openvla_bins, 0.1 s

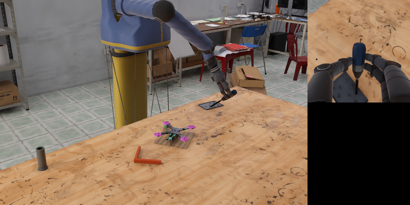R 494 -56 2192, 51 84 20, -26 37 -89, 28, tips 0 -27 176, 15 24 178, -15 24 178. Base. Camera 893, 0 -93 -38

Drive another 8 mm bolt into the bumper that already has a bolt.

128 128 128 128 128 128 22 128 128 128 128 128 128 128 128 128 128 128 128
